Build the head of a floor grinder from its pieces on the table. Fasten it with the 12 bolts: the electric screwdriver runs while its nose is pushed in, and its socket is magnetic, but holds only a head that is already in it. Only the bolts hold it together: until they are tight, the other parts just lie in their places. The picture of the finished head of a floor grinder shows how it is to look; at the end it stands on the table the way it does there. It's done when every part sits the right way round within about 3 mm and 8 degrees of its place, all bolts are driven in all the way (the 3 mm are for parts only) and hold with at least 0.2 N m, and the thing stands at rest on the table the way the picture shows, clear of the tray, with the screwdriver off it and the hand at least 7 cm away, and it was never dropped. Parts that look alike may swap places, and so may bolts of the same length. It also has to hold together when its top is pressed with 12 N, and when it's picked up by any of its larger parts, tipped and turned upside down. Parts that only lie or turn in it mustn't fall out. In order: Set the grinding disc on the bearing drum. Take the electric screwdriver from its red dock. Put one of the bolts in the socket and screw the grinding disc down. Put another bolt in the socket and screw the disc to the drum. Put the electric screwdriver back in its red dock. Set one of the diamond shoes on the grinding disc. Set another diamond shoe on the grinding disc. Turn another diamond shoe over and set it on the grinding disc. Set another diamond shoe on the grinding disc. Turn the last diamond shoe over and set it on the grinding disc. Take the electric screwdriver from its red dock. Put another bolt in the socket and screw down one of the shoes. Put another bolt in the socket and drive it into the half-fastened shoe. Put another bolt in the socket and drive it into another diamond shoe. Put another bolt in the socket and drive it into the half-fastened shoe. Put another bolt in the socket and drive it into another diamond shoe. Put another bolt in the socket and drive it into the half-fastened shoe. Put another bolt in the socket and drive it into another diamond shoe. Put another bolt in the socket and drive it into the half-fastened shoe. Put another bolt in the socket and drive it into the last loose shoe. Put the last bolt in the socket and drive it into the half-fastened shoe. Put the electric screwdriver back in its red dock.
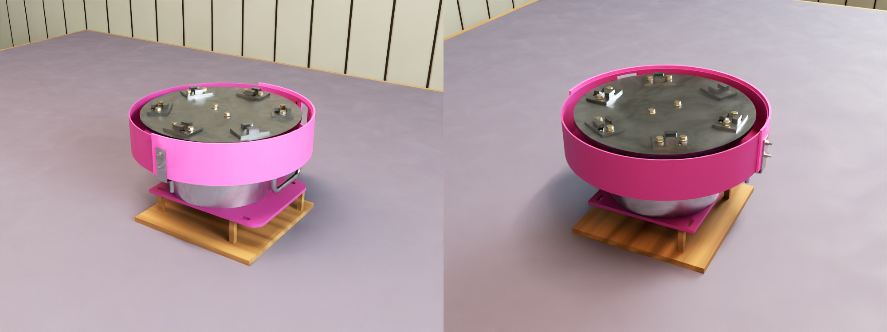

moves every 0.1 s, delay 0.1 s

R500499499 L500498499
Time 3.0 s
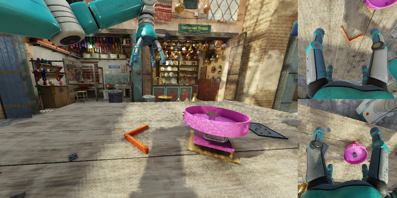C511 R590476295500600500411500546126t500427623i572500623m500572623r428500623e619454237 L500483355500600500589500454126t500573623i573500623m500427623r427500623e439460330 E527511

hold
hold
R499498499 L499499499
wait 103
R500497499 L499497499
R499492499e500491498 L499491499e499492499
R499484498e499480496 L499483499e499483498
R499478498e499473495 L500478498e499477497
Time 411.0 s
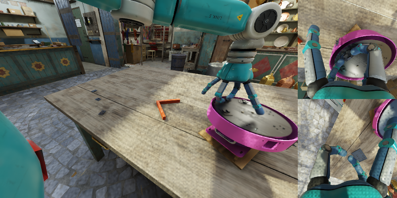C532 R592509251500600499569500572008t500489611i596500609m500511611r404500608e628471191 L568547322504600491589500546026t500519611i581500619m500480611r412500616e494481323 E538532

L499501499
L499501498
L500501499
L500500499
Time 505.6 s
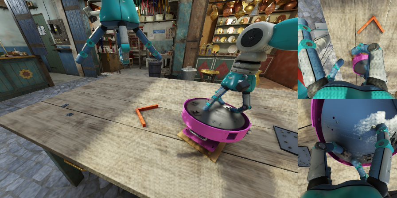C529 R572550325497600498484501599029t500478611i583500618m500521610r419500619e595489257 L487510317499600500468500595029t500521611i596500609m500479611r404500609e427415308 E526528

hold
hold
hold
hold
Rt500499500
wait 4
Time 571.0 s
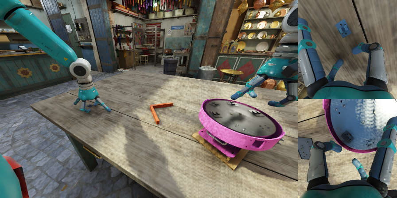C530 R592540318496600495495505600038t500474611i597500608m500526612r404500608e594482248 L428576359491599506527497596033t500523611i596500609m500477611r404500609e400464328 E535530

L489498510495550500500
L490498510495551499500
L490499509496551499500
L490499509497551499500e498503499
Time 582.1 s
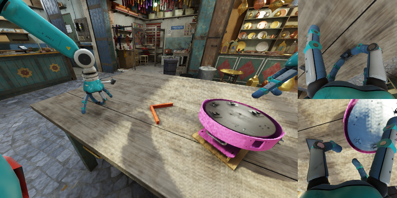C530 R594532305497600497495503600038t500474611i597500608m500526612r404500608e610481236 L442566355502600501589499455026t500520611i581500619m500481611r419500619e398462326 E535530

R507489472500500500500 L547487472500500498500
R506489472 L549488472
R506488471500500500500 L550488472500501499500e531501515
R506488473500500499500 L548489475501501499500
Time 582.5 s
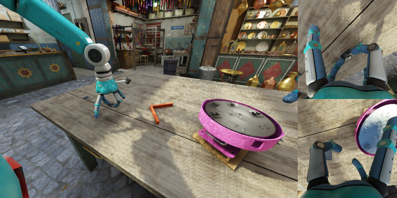C530 R597528293498600497495503600038t500474611i597500608m500526612r404500608e618481225 L463562343504600501589497455026t500520611i581500619m500481611r419500619e407462331 E535530

R506488474 L546490476
R506488473500500500500 L545490475500500498500e537503511
R507487472501500500500 L546489473
R507488471 L546489471
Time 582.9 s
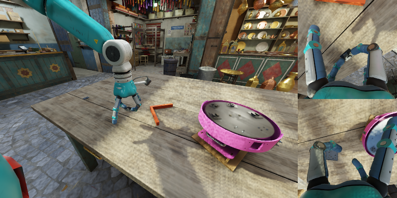C530 R600525281499600498495502600038t500474611i597500608m500526612r404500608e624480214 L484560332505600502589496454026t500520611i581500619m500481611r419500619e422465337 E535530

R506489471 L544489471501501499500
R506488472500500499500 L546487474e546500502
R506489472 L546487476500500499500
R505489472 L548486477500500498500t500496498
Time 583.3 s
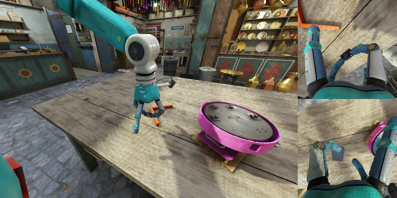C530 R603522269500600499495501600038t500474611i597500608m500526612r404500608e629478202 L504557320506600503588496453026t500520611i581500619m500481611r419500619e441468339 E535530

R505489472500500500500 L547487476
R506489472 L547486474501501499500e548498490
R506489471501500500500 L547486472501501499500
R506489470 L547486472501500499500
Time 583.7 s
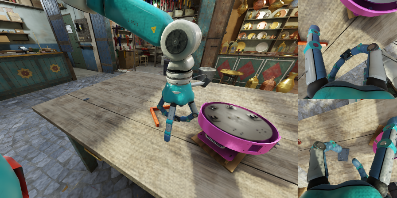C530 R606517257500600499496501600038t500474611i597500608m500526612r404500608e632474190 L526551309508600503588494453026t500520611i581500619m500481611r419500619e462467336 E535530

R506488473500500499500 L544486474501500498500
R505491475 L539489476
R504493480 L532491481
R503494486500500500500 L522493487500501499500
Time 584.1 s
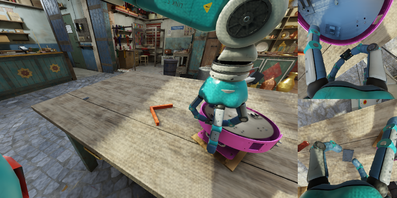C530 R609513245501600500496500600038t500474611i597500608m500526612r404500608e632469178 L545545298509599504588494452026t500520611i581500619m500481611r419500619e480467328 E535530

R501495492 L512495493
R499497496 L504497497500500499500
hold
hold
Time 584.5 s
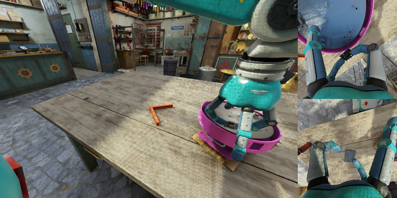C530 R610512241501600500496500600038t500474611i597500608m500526612r404500608e632467173 L552544294510599504587493452026t500520611i581500619m500481611r419500619e486467324 E535530

hold
hold
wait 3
L501498500
L504499501501500501500
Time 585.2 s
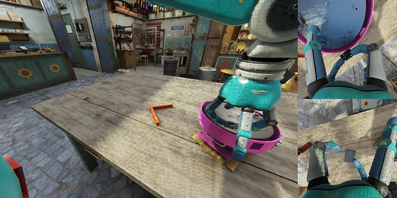C530 R610512241501600500496500600038t500474611i597500608m500526612r404500608e632467173 L552544294511599504587493452026t500520611i581500619m500481611r419500619e486467325 E535530

L508501501501500502500
L514504503502499503500
L519507505503499503500
L518508504503500503500
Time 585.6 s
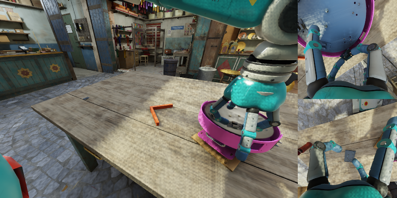C530 R610512241501600500496500600038t500474611i597500608m500526612r404500608e632467173 L556545295508600505588496452026t500520611i581500619m500481611r419500619e489468322 E535530

L513507502502500502500
L507504501
L502502500501500500500
hold
